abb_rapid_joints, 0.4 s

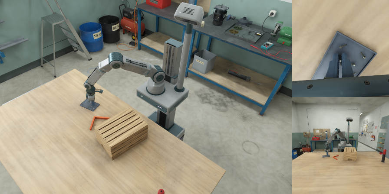R joints 25 53 -23 96 32 37 -22, 466 -359 17, 0 0 -100, 69 73 0, 6. Torso joints 507. Base. Camera 1187 840 1351, -56 -47 -68, -66 75 2
MoveAbsJ [25.0,52.9,-23.4,96.2,31.5,37.5,-22.2], vmax, fine, tool0;
g_MoveTo 6.0;
Set_torso [506.7];
Set_base [0.0,0.0,0.0];

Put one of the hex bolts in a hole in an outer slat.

MoveAbsJ [18.1,44.9,-26.9,102.8,26.2,36.4,-21.7], vmax, fine, tool0;
g_MoveTo 0.0;
